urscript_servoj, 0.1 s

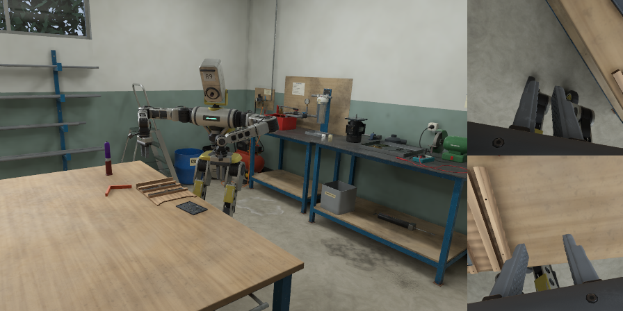R joints 86 87 -92 124 -93 85 65, 326 -360 172, 0 1 -100, -47 -88 -1, 42. L joints 96 47 -111 108 -91 74 68, 419 197 132, -1 0 -100, 13 -99 -1, 17. Torso joints 415. Base. Camera 2041 855 708, -91 -33 -25, -35 94 3
servoj([1.5016, 1.5204, -1.6021, 2.1634, -1.6214, 1.4843, 1.1375]) # right
rq_move(157) # right
servoj([1.6719, 0.8182, -1.9286, 1.8842, -1.5911, 1.2838, 1.1853]) # left
rq_move(216) # left
set_torso([0.415])
set_base([0.000, 0.000, 0.0000])

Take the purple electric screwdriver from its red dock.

servoj([1.4997, 1.4856, -1.5984, 2.1507, -1.6214, 1.4867, 1.1403]) # right
servoj([1.6743, 0.8478, -1.9321, 1.9027, -1.5969, 1.2846, 1.1925]) # left
set_base([0.009, -0.001, -0.0889])
